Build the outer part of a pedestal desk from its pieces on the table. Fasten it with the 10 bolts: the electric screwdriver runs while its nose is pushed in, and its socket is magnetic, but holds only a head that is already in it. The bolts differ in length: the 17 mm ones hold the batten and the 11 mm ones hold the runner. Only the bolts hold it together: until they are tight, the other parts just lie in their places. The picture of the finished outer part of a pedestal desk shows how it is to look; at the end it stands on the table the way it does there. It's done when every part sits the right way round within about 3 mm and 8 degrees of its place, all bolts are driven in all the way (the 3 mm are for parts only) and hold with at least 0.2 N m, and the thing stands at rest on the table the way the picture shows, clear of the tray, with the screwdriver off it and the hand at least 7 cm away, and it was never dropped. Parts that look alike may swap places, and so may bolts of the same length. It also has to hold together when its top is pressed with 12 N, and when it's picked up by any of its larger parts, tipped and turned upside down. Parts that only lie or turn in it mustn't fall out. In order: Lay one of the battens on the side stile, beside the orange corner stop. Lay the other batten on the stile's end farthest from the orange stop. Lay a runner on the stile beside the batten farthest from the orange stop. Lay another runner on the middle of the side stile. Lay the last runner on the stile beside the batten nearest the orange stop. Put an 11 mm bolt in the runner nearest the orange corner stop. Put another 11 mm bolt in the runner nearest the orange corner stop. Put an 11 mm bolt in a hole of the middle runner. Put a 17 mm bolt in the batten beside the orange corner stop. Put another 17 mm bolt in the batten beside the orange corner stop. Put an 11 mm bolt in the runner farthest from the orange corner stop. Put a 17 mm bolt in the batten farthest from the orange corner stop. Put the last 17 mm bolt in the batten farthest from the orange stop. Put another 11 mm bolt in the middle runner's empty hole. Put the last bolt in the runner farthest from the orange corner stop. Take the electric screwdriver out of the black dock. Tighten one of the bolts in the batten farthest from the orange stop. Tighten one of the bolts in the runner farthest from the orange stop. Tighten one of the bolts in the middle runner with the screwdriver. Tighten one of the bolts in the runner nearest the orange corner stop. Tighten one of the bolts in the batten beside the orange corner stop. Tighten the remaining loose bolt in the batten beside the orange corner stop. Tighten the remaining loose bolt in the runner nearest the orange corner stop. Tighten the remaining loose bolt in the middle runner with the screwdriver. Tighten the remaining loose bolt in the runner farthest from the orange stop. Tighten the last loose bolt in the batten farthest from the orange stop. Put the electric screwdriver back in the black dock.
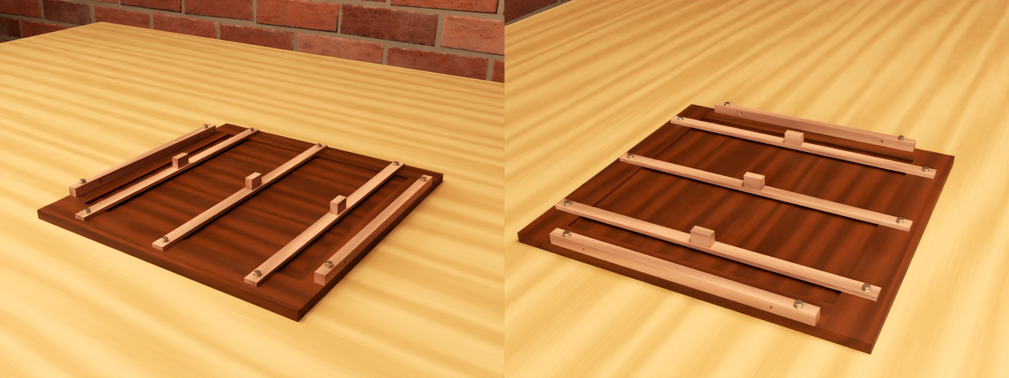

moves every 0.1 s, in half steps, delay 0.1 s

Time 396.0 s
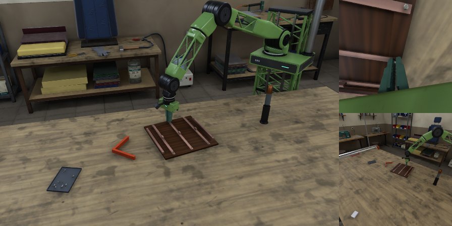C530 R495717595499600499426500567006e561574648

hold
hold
hold
hold
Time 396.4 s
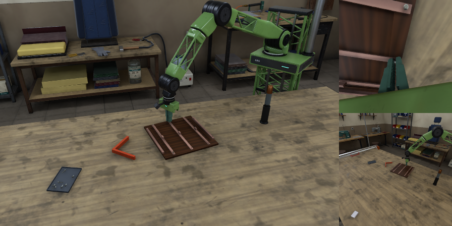C530 R495717595499600499426500567006e561574648

hold
hold
hold
hold
